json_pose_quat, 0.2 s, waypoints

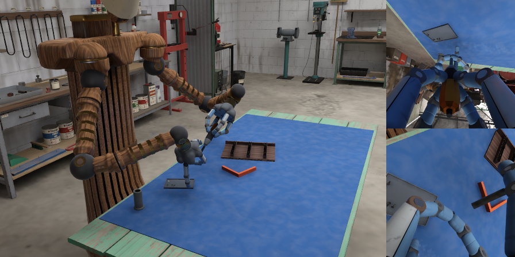R 520 -66 116, -11 63 -77, 99 17 0, 0, tips 0 -8 162, 118 0 176, 0 7 162, -118 0 176. L 548 81 236, -15 -78 -60, 65 38 -66, 25, tips 0 21 179, 22 0 178, 0 -23 179, -21 0 178. Base. Camera 1338 -1448 866, -48 81 -33, 87 50 -3
{"right": {"position": [0.520, -0.066, 0.116], "rotation": [0.260, -0.605, -0.720, -0.220], "gripper": 0.000, "thumb": [0.000, -0.008, 0.162], "index": [0.118, 0.000, 0.176], "middle": [0.000, 0.007, 0.162], "ring": [-0.118, 0.000, 0.176]}, "left": {"position": [0.548, 0.081, 0.236], "rotation": [0.092, 0.344, 0.826, -0.436], "gripper": 0.025, "thumb": [0.000, 0.021, 0.179], "index": [0.022, 0.000, 0.178], "middle": [0.000, -0.023, 0.179], "ring": [-0.021, 0.000, 0.178]}, "base": [0.000, 0.000, 0.000]}

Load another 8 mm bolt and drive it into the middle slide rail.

{"right": {"position": [0.520, -0.067, 0.115], "thumb": [0.000, -0.006, 0.161], "middle": [0.000, 0.003, 0.159], "ring": [-0.119, 0.000, 0.176]}, "left": {"position": [0.548, 0.081, 0.237], "rotation": [0.084, 0.326, 0.832, -0.441], "gripper": 0.010, "thumb": [0.004, -0.006, 0.162], "index": [-0.009, 0.001, 0.158], "middle": [0.000, 0.015, 0.153], "ring": [0.007, 0.000, 0.160]}}
